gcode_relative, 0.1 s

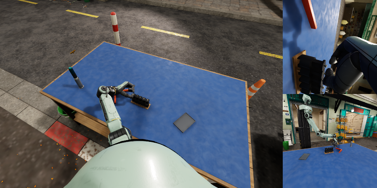R 694 -9 102, -18 -82 -55, 98 -21 0, 5, tips 22 39 129, 24 74 131, 7 52 89, -13 49 80. Base. Camera 104 -7 862, 61 -6 -79, -10 -100 0

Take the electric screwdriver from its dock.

G91 G1 X0.0 Y-0.6 Z4.9 A0.0 B0.0 C0.0 S5.9
